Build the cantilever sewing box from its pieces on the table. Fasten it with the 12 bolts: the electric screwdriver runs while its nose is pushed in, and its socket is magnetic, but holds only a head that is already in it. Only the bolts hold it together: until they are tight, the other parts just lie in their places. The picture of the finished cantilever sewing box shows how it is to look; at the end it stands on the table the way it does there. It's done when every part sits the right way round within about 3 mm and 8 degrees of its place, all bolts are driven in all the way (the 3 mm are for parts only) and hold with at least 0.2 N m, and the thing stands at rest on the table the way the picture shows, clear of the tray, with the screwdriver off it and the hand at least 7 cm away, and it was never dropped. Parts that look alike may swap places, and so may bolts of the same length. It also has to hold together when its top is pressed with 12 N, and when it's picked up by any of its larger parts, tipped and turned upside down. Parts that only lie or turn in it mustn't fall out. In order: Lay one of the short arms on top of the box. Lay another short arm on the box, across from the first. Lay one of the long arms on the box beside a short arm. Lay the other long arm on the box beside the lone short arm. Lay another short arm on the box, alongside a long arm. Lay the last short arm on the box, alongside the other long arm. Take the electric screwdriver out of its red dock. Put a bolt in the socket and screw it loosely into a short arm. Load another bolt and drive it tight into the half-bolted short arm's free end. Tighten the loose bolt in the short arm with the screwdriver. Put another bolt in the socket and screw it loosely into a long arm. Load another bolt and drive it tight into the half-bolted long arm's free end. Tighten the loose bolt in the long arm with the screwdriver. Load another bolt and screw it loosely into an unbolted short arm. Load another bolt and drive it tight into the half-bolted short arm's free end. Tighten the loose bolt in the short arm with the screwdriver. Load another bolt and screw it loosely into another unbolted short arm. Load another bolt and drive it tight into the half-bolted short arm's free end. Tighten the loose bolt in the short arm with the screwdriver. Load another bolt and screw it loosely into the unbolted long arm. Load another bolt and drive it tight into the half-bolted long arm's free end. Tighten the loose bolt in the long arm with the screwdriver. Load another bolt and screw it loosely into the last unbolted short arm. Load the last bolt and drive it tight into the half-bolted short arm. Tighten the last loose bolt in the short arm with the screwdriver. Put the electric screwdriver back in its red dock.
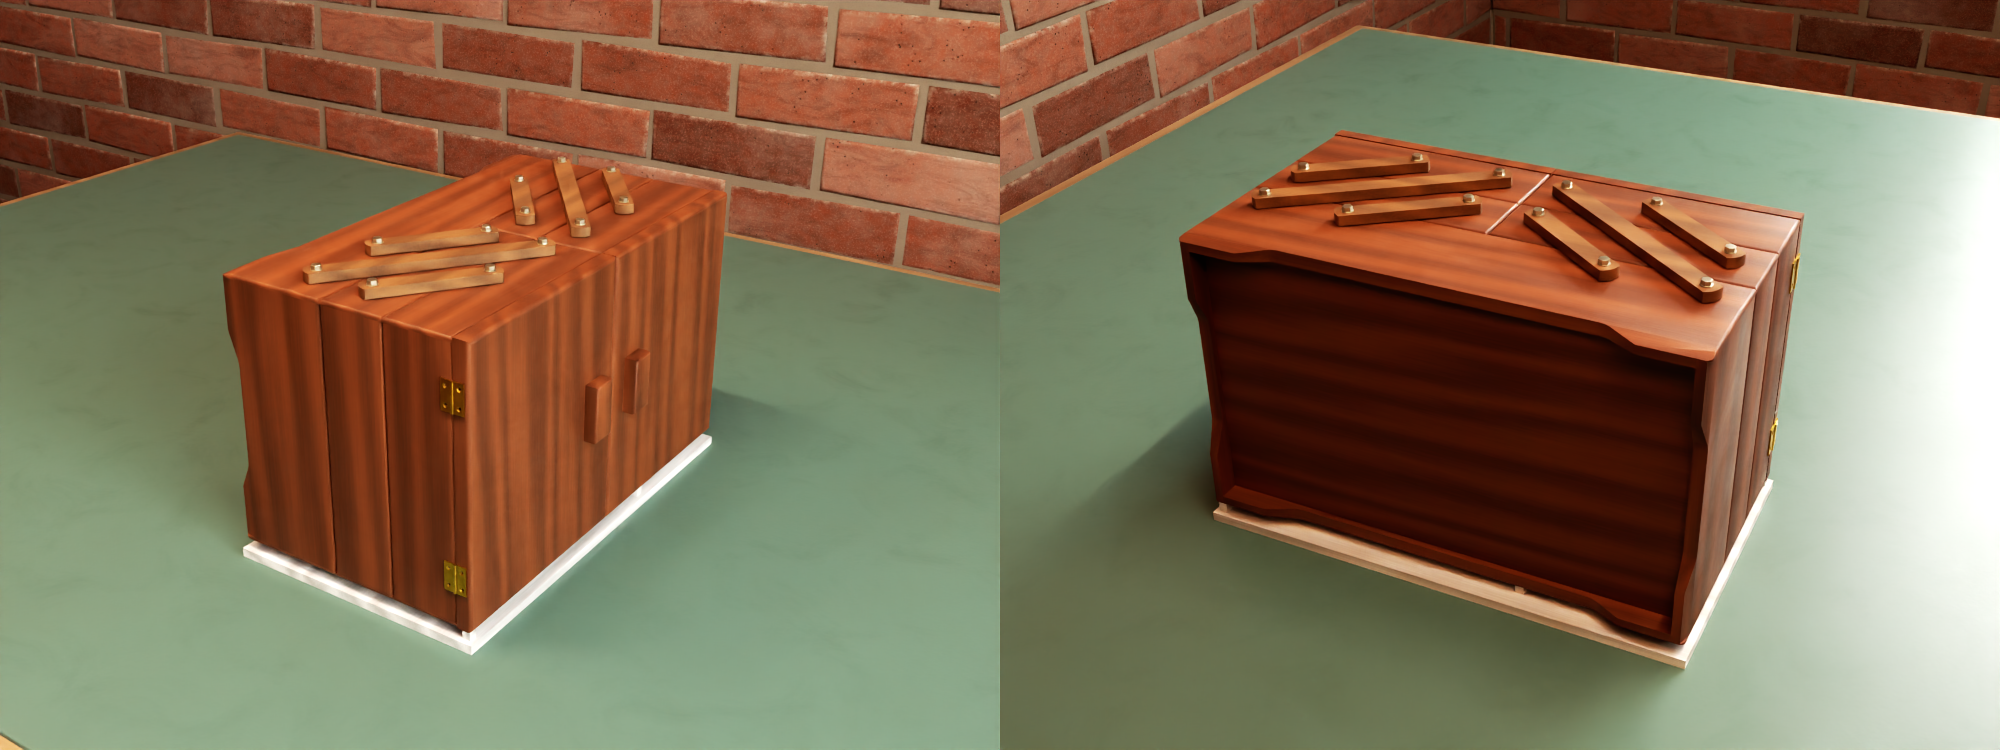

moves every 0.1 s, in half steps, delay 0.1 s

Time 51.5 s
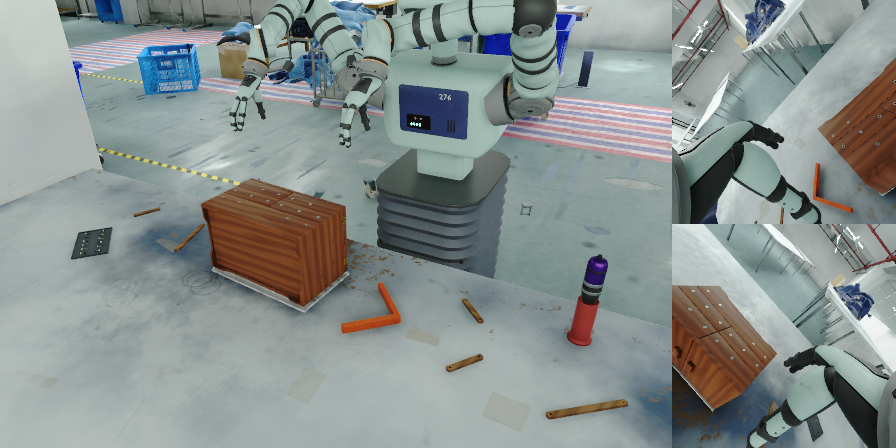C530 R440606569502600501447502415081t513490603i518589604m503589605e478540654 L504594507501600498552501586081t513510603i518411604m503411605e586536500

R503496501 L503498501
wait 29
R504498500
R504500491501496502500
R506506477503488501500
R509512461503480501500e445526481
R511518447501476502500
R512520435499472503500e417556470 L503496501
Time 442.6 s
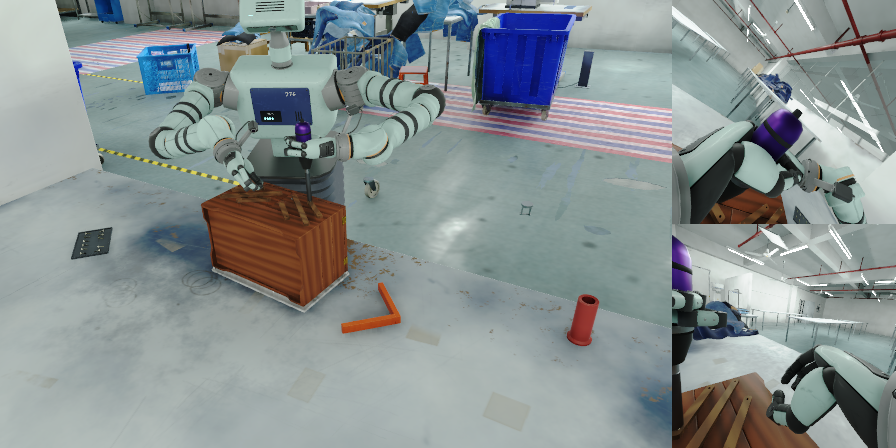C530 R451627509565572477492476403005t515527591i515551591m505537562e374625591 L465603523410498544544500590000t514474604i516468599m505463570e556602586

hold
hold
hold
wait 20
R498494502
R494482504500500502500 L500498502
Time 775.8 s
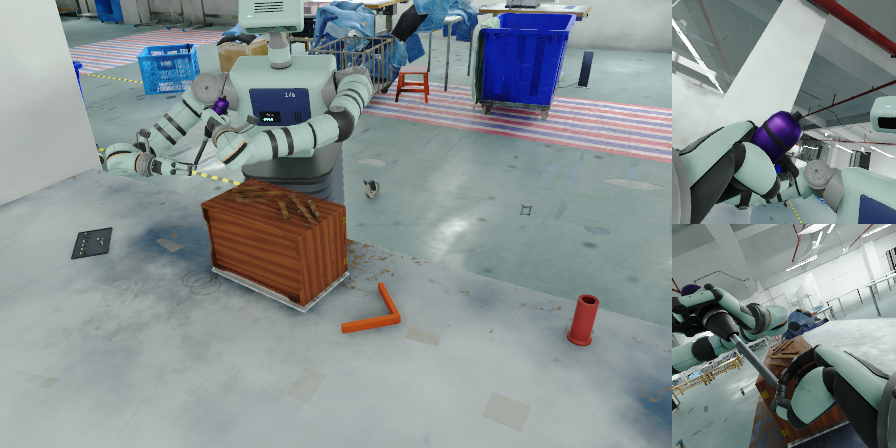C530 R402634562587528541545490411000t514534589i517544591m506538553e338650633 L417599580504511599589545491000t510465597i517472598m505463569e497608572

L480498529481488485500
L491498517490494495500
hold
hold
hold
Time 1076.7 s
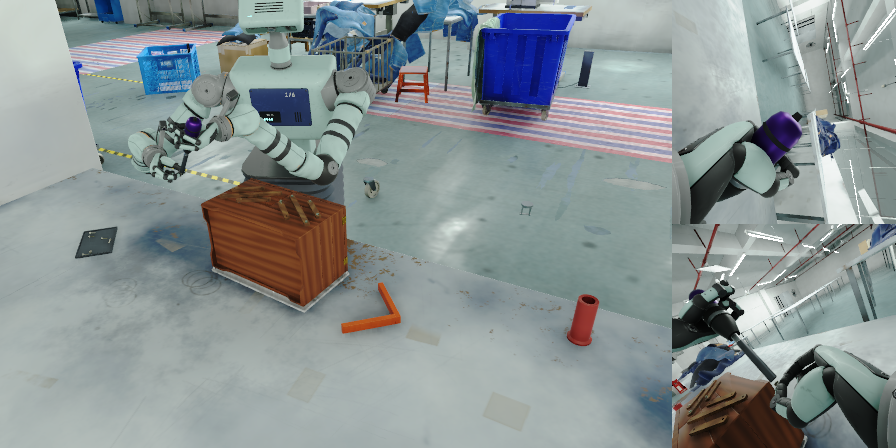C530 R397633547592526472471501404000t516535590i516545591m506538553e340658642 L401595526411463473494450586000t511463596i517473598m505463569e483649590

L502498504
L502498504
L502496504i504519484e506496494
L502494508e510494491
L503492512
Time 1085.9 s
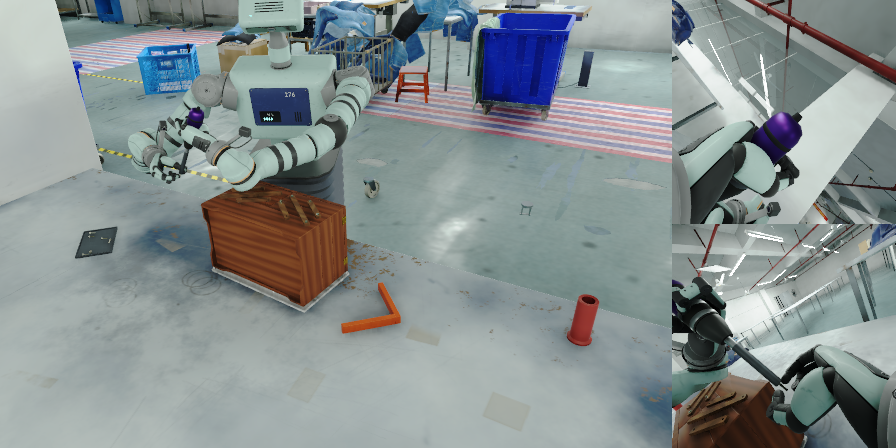C530 R397633547592526472471501404005t515527591i515552592m505536562e339657642 L406592549469462587586528543000t511463596i517473597m505463568e491615574

R492484498500498508500 L516472497498496498500
R501482486499498514500 L528464490500492496500
R524480469495496522500 L543460480499486490500i504518486
R546482455494496528500 L558462469497480486500
R559484449494496532500 L568470458497476484500
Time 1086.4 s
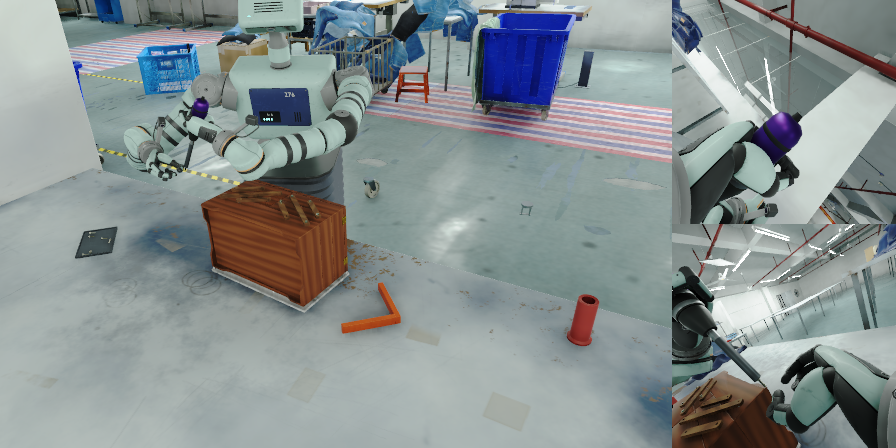C530 R398630542589538474474495404005t515527591i515552592m505536562e339651632 L413585545460465584583524550000t511463596i517473598m505463568e505610571

R567484450496496532500 L572478454497474484500i504519484
R569486450496496532500 L571484450497474482500
R569488450494496534500 L569488448497474482500
R569488450494496534500e558468423 L567494446497474482500
R569488450494496534500 L567498446497474482500i504518485
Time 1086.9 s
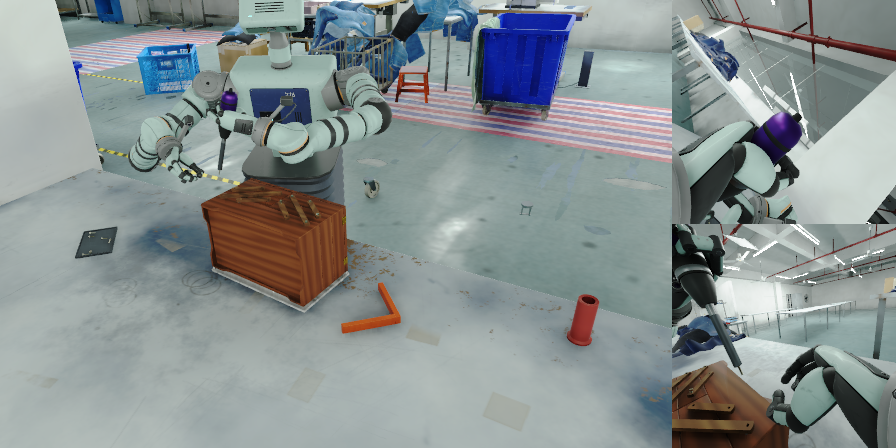C530 R415628527574562475481484403005t515527591i515552592m505536562e351642610 L431581529435475572571512569000t511463596i517473597m505463568e524603572

R569488450494496534500 L565504448497476482500
R569488452492496532500 L563508450499476484500
R569488452492494532500 L559512451499474484500
R572488452494494532500 L554518453497476484500
R572488454494496532500 L548526457497480484500
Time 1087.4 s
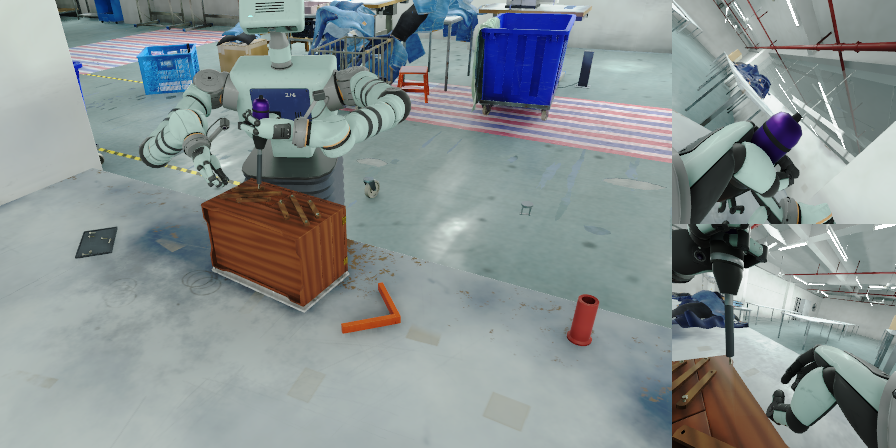C530 R434627512553581475494474404005t515527591i515552592m505536562e369630594 L448585513417487554554503584000t511463596i517474597m505463568e533598574

R562490463494498528500 L538530466499482486500
R543490476495498520500 L519532479499486490500
R523490487497498512500 L506528492498492494500i504517486
R508494498498500504500 L500518500498496496500
L496508504
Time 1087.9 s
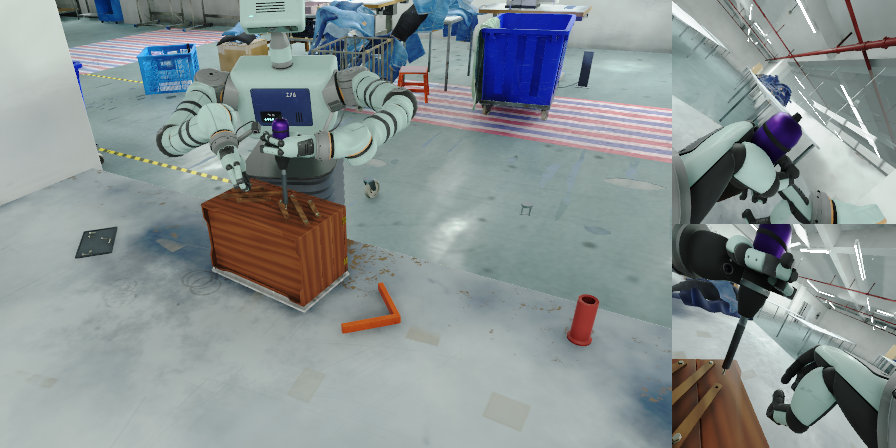C530 R445626504537589473502471404005t515527591i515552592m505536562e381622588 L455595505410494543543499590000t511463596i517474597m505463568e536600575

R498496504
hold
hold
L500496504500500498500
hold
hold
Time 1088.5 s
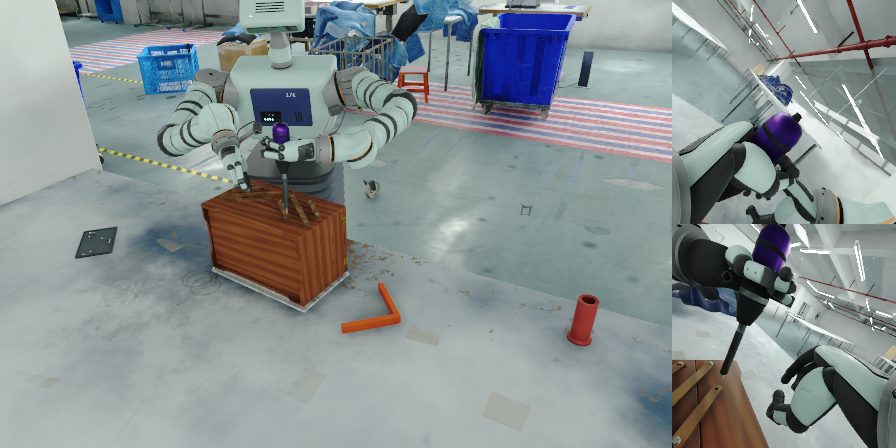C530 R445626504537589473501470405005t515527591i515552592m505536562e381622588 L455596505410495543543499590000t511463596i517474597m505463568e536600575

hold
hold
hold
hold
hold
hold
Li503517487
hold
hold
Li504519484
hold
hold
Li504518485
hold
hold
hold
hold
hold
Li504517486
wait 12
Li503517487
hold
hold
Li504519484
hold
hold
Li504518485
hold
hold
hold
hold
Li504517486
hold
hold
hold
hold
hold
hold
hold
hold
hold
hold
hold
Li503517487
hold
hold
L497500510i504519484
L495508516
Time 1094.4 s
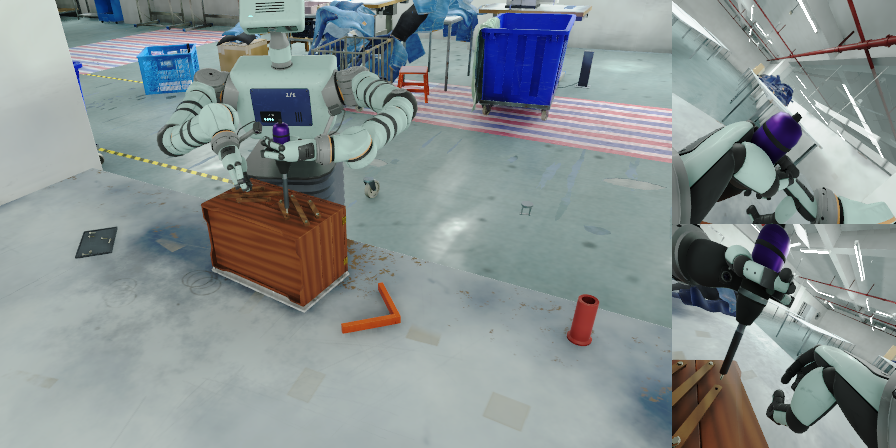C530 R445626504537589473501470405005t515527591i515552592m505536562e381622588 L455596505410495543543499590000t511463596i517473598m505463568e536601575

L497510514
L496506508i504518485
hold
L496500504
L498500504
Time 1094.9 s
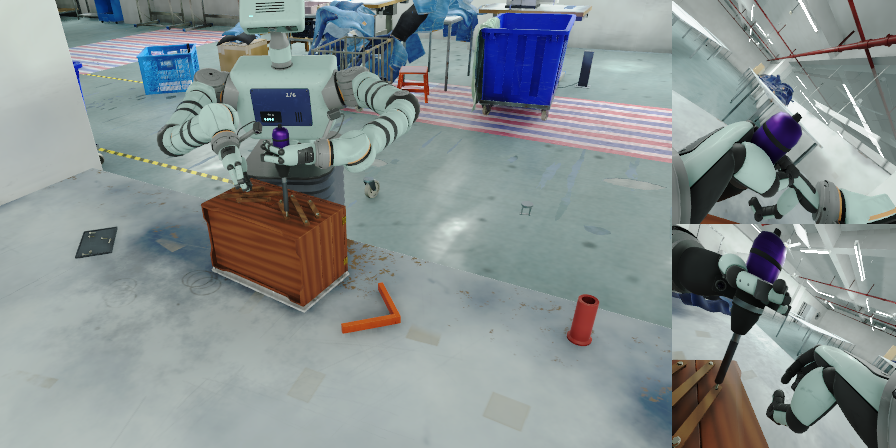C530 R445626504537589473501470405005t515527591i515552592m505536562e381622588 L454599507410495543543499590000t511463596i517474597m505463568e537602576

Li504517486
L498502502
L498502502
hold
hold
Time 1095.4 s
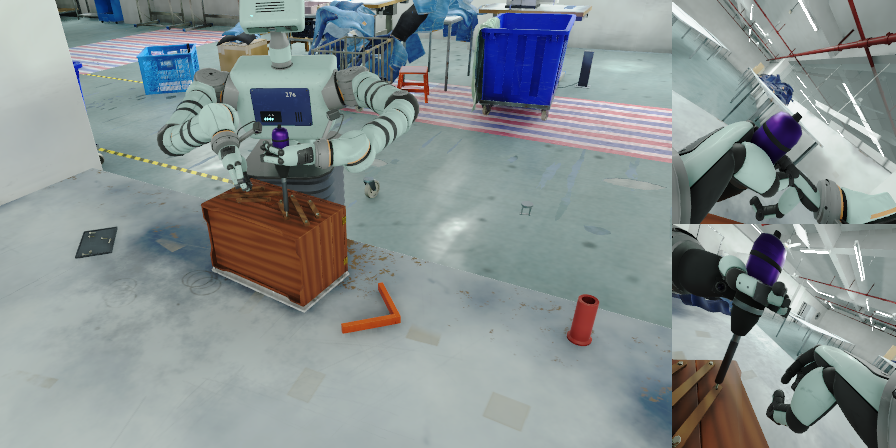C530 R445626504537589473501470405005t515527591i515552592m505536562e381622588 L454599507410496543543499590000t511463596i517474597m505463568e537602575

hold
hold
hold
hold
hold
